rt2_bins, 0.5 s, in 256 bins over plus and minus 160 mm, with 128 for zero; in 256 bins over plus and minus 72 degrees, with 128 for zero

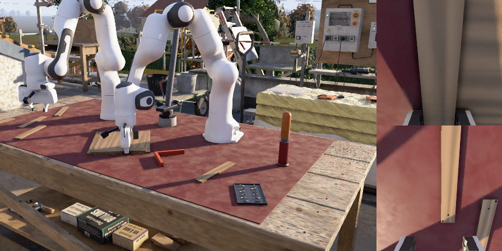R 453 -493 870, 0 1 -100, 37 -93 -1, 55. L 465 121 783, 0 0 -100, -78 -63 0, 39. Camera 1626 1195 1341, -80 -52 -28, -55 84 1

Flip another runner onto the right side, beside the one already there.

0 159 129 99 128 128 128 95 128 128 150 127 129 129 130
